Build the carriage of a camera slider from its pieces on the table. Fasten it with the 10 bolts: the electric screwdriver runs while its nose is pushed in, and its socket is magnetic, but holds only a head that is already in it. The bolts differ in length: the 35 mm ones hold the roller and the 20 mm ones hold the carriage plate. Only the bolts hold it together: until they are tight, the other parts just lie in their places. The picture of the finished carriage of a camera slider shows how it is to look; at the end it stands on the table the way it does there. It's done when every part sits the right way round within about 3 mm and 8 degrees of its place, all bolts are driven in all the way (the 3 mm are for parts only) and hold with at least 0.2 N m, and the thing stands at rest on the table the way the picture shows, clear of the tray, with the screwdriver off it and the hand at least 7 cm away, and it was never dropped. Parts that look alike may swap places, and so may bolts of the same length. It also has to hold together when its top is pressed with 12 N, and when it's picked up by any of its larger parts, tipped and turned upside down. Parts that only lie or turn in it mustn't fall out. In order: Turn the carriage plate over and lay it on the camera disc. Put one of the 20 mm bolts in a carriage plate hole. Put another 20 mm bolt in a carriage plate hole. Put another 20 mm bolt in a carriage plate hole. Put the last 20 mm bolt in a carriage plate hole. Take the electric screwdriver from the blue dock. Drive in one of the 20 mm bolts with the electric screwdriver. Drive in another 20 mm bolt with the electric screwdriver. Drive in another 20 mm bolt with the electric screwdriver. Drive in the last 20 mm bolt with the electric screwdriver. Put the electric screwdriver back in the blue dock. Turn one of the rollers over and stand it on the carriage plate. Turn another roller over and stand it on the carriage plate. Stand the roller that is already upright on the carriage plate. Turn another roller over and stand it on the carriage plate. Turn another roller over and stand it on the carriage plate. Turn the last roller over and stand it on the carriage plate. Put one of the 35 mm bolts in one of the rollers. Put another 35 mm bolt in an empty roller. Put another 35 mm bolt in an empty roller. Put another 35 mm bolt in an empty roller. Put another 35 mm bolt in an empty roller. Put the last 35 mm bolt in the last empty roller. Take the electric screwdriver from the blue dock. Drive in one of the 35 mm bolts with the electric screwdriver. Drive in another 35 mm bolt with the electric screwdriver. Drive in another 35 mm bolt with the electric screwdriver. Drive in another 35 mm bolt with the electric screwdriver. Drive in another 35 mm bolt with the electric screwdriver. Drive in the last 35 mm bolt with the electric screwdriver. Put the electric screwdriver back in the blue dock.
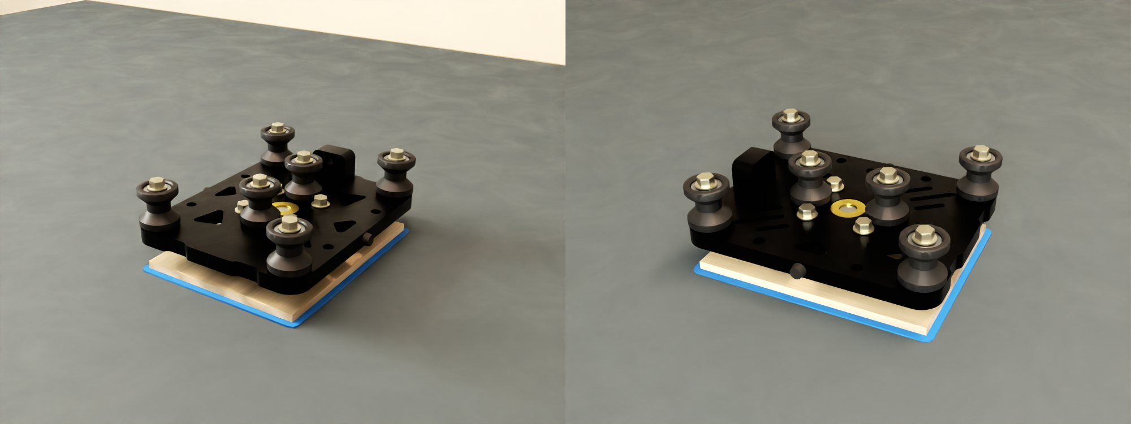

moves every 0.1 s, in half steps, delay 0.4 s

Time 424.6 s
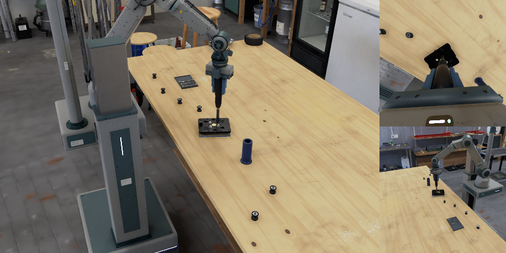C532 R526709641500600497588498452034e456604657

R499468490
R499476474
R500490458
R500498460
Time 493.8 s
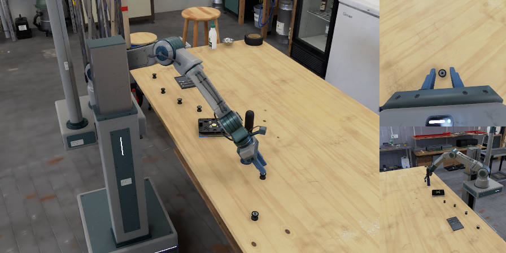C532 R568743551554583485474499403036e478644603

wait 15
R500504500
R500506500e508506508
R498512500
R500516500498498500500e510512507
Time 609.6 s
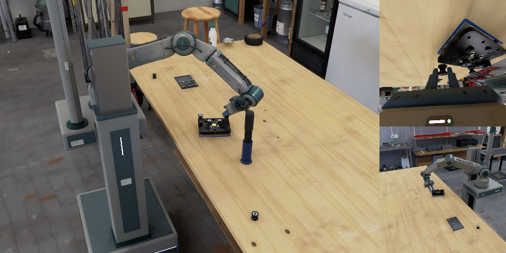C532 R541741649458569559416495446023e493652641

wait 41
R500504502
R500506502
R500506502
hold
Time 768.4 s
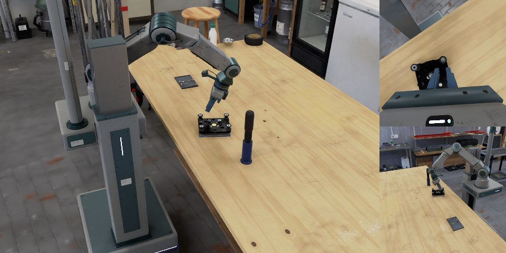C532 R515733642462592509520498598017e473626616

R471502600504488470500
R470502602502486470500
R470506602502486470500
R470506602504488470500
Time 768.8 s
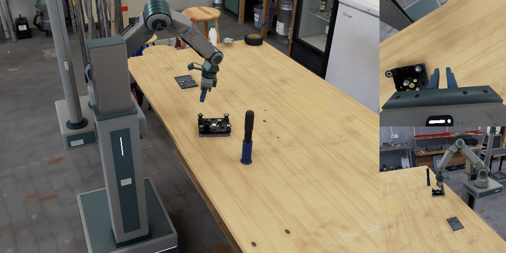C532 R509732665484598508509493599017e467616624

R471508598504488470500
R471510596502488470500e466478612
R473512598502488470500e464488614
R473512600502488470500e464496612
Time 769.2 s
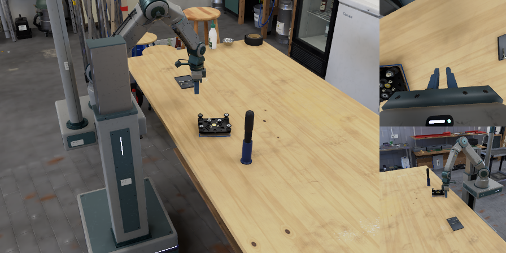C532 R503733686505599510497490599017e463609639

R471514600502488470500e462504610
R469514600502488470500
R469518600502488470500
R471520600504488470500
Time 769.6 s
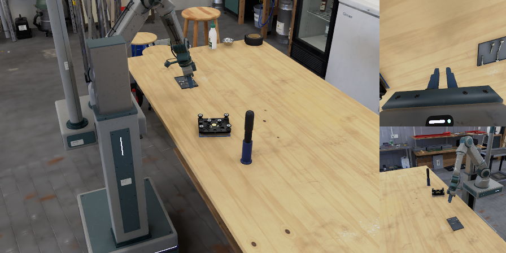C532 R498735706525596513487490599017e457605661

R475526592504490472500e514546565
R476530581505490476500
R481532563503492482500
R488530545501494486500
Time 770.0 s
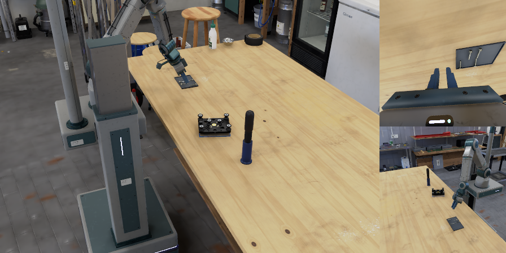C532 R492739727543588518476493597017e450608682

R495524522
R498518508
hold
R500504498
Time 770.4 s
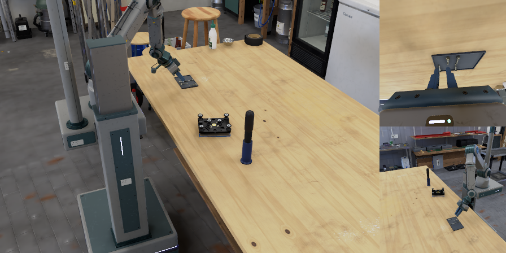C532 R488745744556579524468495594017e453617695

hold
hold
hold
hold
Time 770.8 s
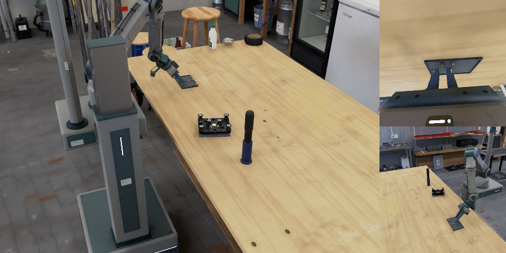C532 R487749747559577524466496594017e454622700

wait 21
R500502500
R500506500
R500512500
R500514500
R500514500
R500510500
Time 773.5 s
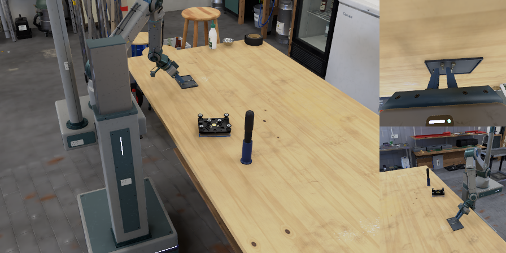C532 R487749747559577524466496594017e454622700

R500506500
hold
R500502500
R498500500500500500483
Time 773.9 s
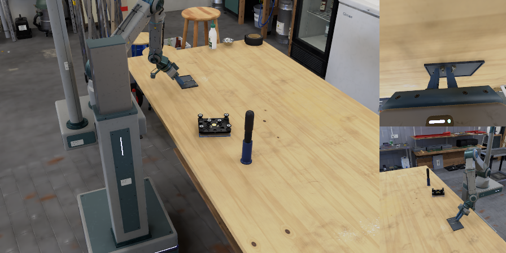C532 R487752747558577524466496594017e455624701

hold
R500500500
hold
hold
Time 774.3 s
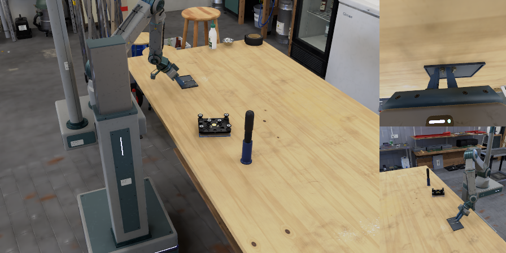C532 R487752747559577524466496594017e456625701

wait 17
R500498500
R500494500
R500486498
R502474492500500502500
R505466482498502506500
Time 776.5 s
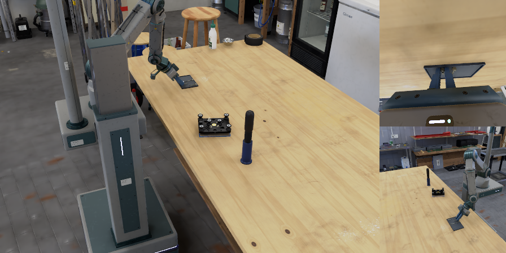C532 R487752747559577524466496594011e456625701

R510460465497502512500
R517458447497502518500
R526460426495504526500e490446430
R529466414492506533500
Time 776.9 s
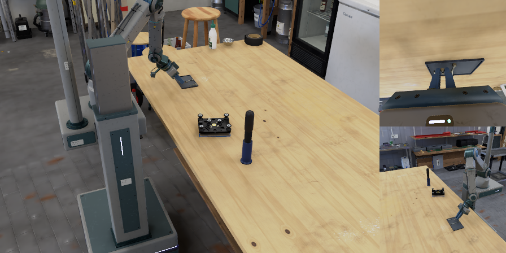C532 R487750747558578524466496594011e454622700

R532470418494506530500e502464424
R530472424496504528500e531480404
R530476420494504528500
R532478418494504530500
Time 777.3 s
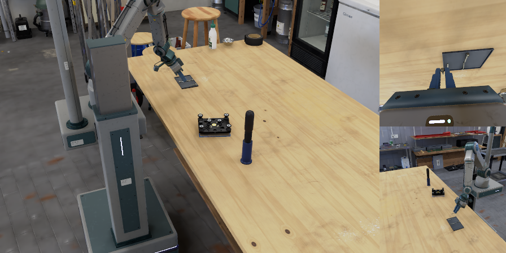C532 R491741734546586520470494595011e452612688

R529480414494504532500
R533478410494506534500e551528373
R535480406494506536500
R535482406492504536500
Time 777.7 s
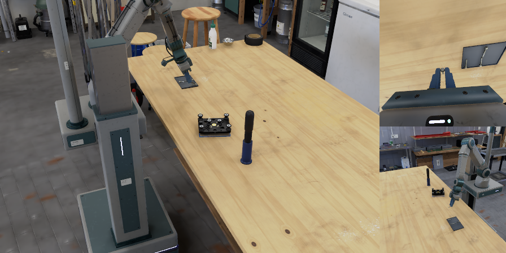C532 R497735717528595514475493596011e456606670

R535482406492504536500
R535484406492506536500
R537486404492506536500
R539488404492506534500
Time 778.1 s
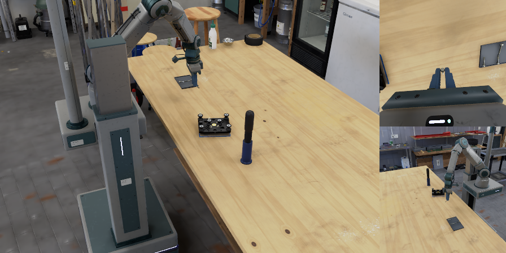C532 R504731698504599510481491598011e466611645

R539490404492504534500
R539492404492504534500
R539494404492506536500
R539496404492506534500e541570478
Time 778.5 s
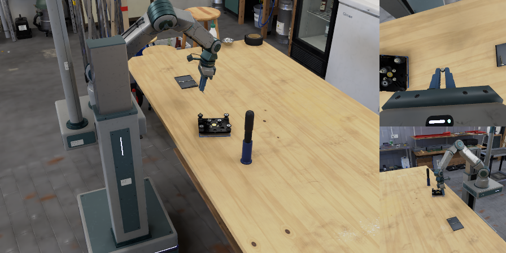C532 R511727678479598505487492599011e472619630

R539500404492506534500
R537506406492506534500
R535512414492504533500
R530518426493502526500
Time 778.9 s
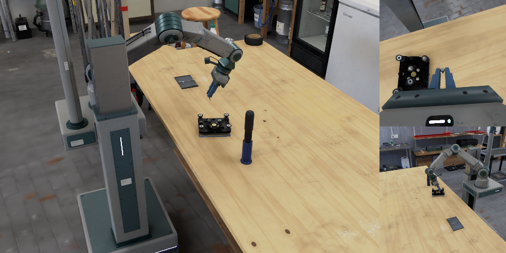C532 R519725658455589501493495600011e478630623

R521524445495502520500
R512528465495502512500
R507526482496500506500
R504520494
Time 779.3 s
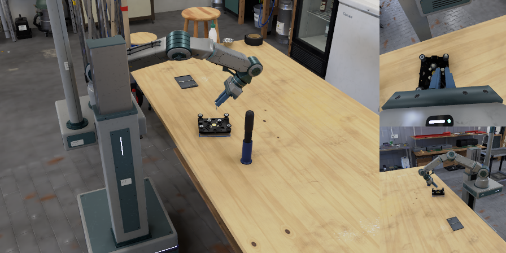C532 R526726639435576500497498600011e487646621

R500514498
hold
hold
hold
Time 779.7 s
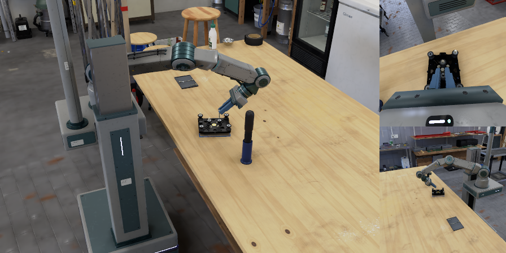C532 R529731632429570499498500600011e491658622

hold
hold
hold
hold
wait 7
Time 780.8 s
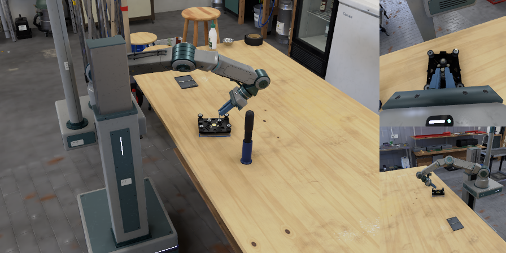C532 R529732632429571499498500600011e492659622

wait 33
R502504502
R502508502
R500510502
R500508500
R500506500
R500504500
R498504500
R498506500
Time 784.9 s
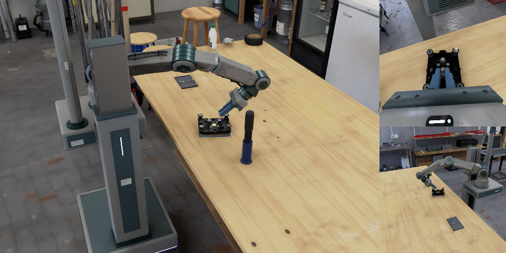C532 R529733632429571499498500600011e492660623

R500506498
R502506498
R502504500
R502504502
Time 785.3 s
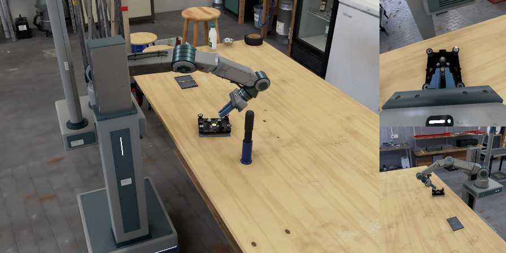C532 R529735632429571499498500600011e492661623

R500506502
R500506500
R500506500
R498504502
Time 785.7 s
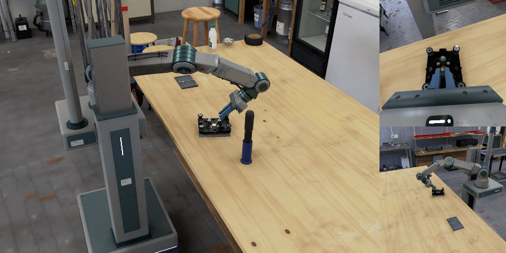C532 R529736632429571499498500600011e492662623

R498506502
R498504500
R500506498
hold
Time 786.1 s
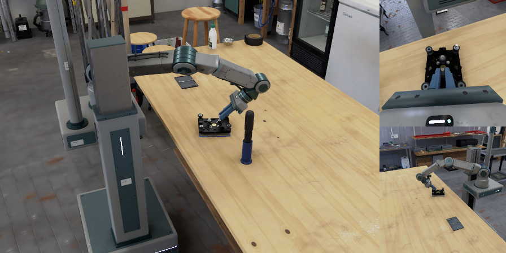C532 R529737632429571499498500600011e493663623

R500502500
hold
hold
hold
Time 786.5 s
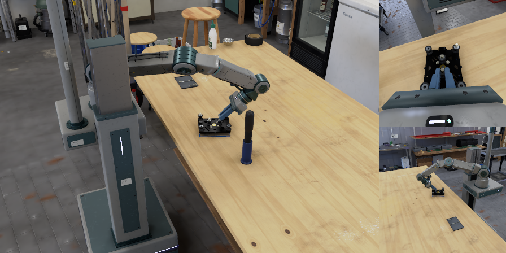C532 R529738633429571499498500600011e493663623

Re503494514
hold
hold
hold
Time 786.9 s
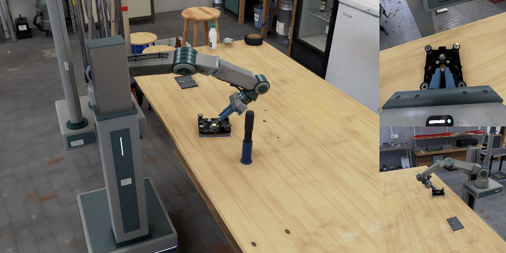C532 R529738633429571499498500600011e493663623

hold
hold
hold
R500502500
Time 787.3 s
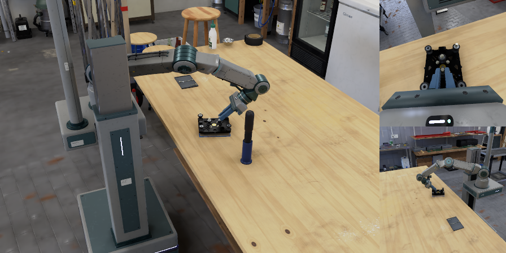C532 R529738633429571499498500600011e493662625

hold
hold
hold
hold
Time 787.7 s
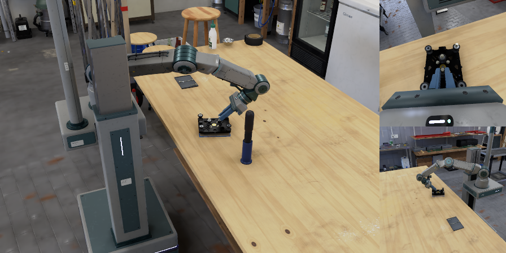C532 R529738632429571499498500600011e493662625

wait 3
R500500500500500500514
R500500500500500500506
hold
hold
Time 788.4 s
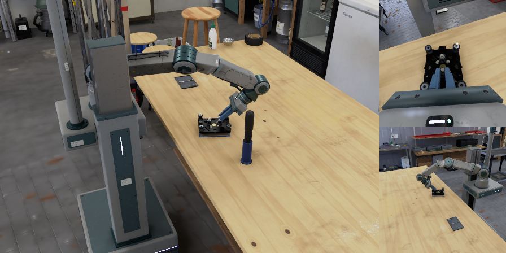C532 R529739632429571499498500600011e493662625

hold
hold
hold
hold
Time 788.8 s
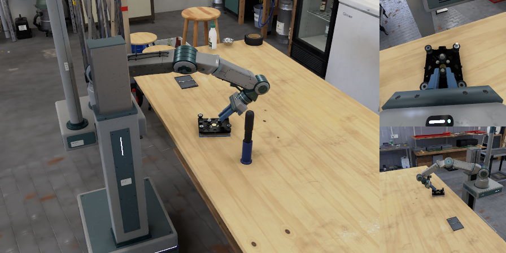C532 R529739632429571499498500600017e493663625

hold
hold
hold
hold
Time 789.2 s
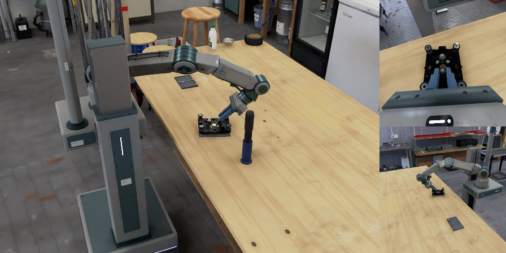C532 R529739632429571499498500600017e493663625

hold
hold
hold
hold
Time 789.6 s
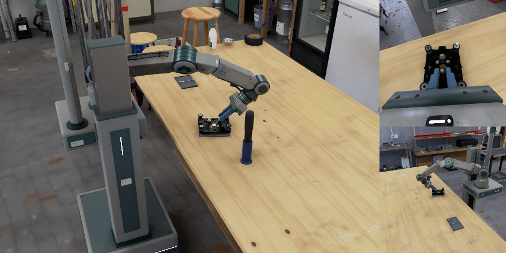C532 R529739632429571499498500600017e493663625

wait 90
R498496500
R498490500
R498478500
R498464500
R496446500500500498500
R492432500500500494500
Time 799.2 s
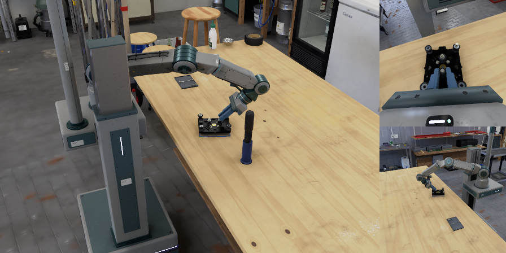C532 R529738632429571499498500600017e493662625

R488418501500500492500
R482410501501500490500
R480406503501500490500
R480406503501500488500
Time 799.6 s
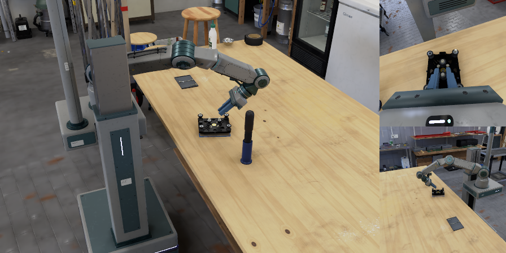C532 R528730633430571498498500600017e491657624

R480406503501500488500
R480406501501500488500
R478406501499502488500
R478408501499502486500
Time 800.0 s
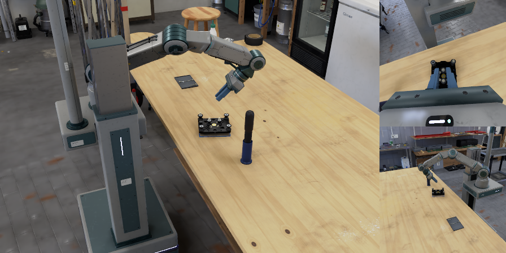C532 R525714633435576499498500600017e484640622

R476406503501500486500e444434499
R474404503501500486500
R474406503501500486500
R474408503501500484500
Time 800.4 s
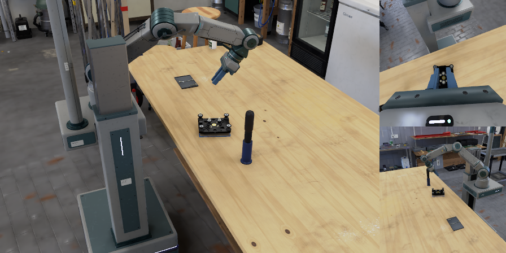C532 R521692633443582499499500600017e473624621

R476414503501500486500
R478424501501500486500
R484442501499500490500
R488462503500500492500e474484501
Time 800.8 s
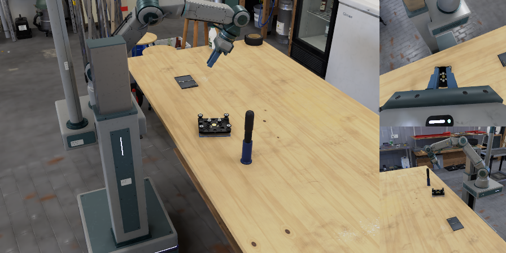C532 R515672634453588500498499600017e461611622

R494480502
hold
hold
hold
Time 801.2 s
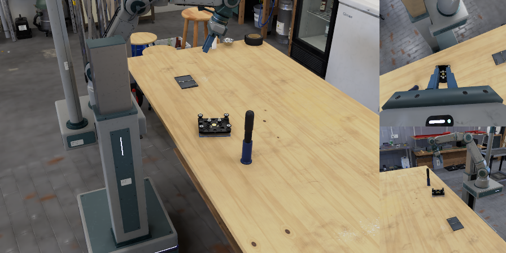C532 R511658634461592500498499600017e450602625

hold
hold
hold
hold
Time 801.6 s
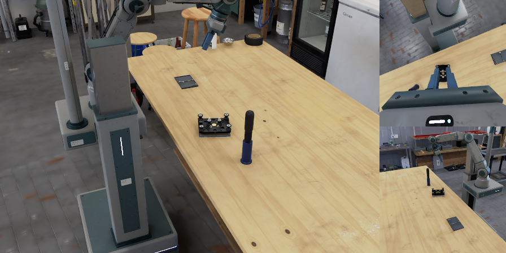C532 R511656635462593500498499600017e448601625

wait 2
R500500498498500498500
R504504494496502496500
R509508489491504490500
R517510483487506487500
R523512477481508481500
R528514468477508477500
R534514460474510471500
